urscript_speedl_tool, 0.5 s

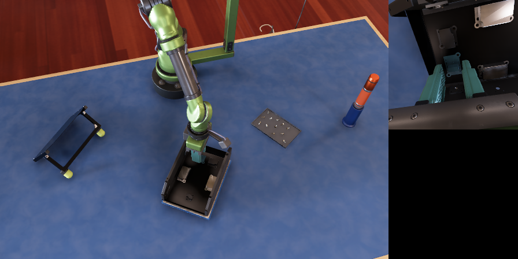R 15 1042 632, 0 100 0, -36 0 -93, 32. Camera 1086, 0 82 57, 100 0 0

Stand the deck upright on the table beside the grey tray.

speedl(in_tool([0.000, -0.003, -0.061, 0.00, 0.00, 0.00]), a=5)
rq_move(168)
